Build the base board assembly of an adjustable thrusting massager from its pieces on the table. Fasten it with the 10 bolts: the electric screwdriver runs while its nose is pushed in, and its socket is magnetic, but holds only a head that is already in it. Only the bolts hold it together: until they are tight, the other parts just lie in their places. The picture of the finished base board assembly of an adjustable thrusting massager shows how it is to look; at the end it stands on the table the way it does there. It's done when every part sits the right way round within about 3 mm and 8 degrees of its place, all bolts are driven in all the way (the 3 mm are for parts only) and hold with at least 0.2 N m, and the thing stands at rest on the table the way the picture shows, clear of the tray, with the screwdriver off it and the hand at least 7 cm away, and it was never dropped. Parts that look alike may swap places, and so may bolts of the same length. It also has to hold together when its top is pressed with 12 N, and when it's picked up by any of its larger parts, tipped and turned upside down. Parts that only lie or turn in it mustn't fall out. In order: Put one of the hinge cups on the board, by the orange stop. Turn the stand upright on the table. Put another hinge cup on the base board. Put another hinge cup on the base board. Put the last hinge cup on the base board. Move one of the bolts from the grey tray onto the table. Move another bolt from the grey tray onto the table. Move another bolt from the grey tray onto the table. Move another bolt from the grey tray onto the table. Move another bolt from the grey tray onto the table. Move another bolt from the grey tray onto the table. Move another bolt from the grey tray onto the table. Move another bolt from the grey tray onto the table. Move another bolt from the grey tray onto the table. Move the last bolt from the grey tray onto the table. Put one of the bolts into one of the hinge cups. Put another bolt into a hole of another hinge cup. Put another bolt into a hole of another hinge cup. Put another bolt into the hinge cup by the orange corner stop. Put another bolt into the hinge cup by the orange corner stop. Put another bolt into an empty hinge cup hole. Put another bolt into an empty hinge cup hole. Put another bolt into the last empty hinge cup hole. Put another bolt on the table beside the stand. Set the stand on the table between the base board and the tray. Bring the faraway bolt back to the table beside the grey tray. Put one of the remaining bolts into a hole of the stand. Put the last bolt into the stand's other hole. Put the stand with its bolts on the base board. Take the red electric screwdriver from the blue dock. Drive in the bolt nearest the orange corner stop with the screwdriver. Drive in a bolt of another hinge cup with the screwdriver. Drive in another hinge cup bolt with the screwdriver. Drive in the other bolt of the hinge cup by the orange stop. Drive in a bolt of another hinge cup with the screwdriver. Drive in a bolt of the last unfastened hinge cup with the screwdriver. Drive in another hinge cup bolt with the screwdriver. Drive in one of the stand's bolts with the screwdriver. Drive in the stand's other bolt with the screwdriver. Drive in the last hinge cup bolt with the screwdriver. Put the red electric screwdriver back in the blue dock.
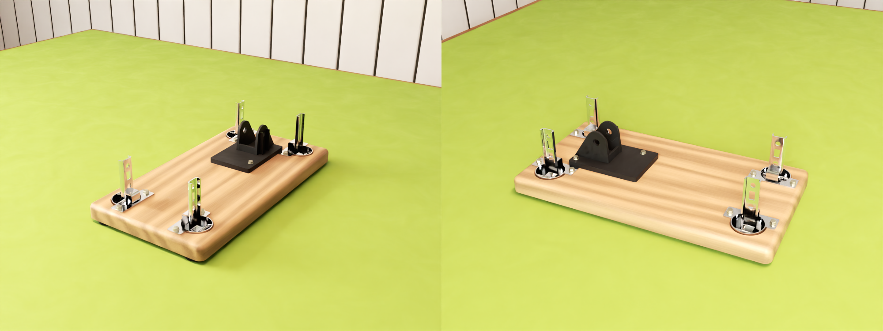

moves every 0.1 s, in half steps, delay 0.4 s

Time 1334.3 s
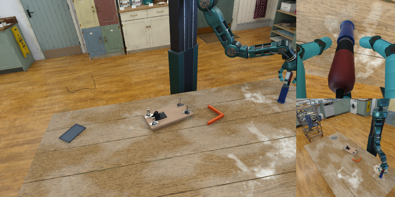C534 R706674527505600499402505518055t500464653i531518653m469518652e631629566

R500434500
R500436500
R500458500
hold
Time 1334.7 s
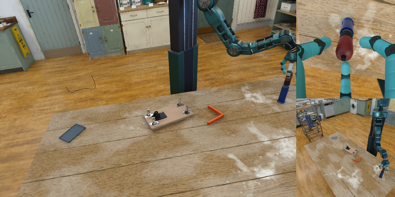C534 R706660527505600499402505518056t500463653i531518653m469518652e633627564

hold
hold
hold
hold
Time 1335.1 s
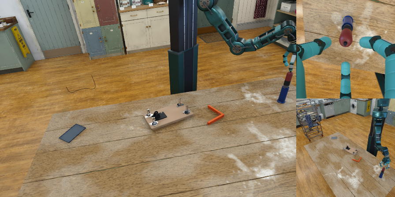C534 R706649527505600499402505518056t500463653i531518653m469518652e637624562

hold
hold
hold
hold
